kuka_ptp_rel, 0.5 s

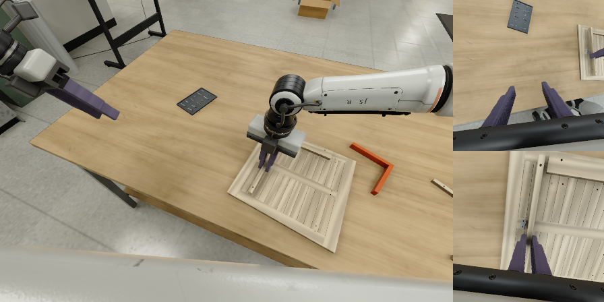R joints 91 25 -110 98 -91 71 -81, 441 -92 38, -1 0 -100, -45 -89 0, 11. L joints 44 66 -24 103 -88 94 12, 466 335 201, 21 -37 -91, -30 -91 30, 60. Torso joints 332. Base. Head 4 55. Camera 142 5 530, 57 4 -82, 7 -100 0

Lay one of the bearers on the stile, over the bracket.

R: PTP_REL {A1 -0.44, A2 -0.60, A3 -0.06, A4 -0.92, A5 -0.12, A6 -0.23, A7 -0.24}
R: GRIP(0.0)
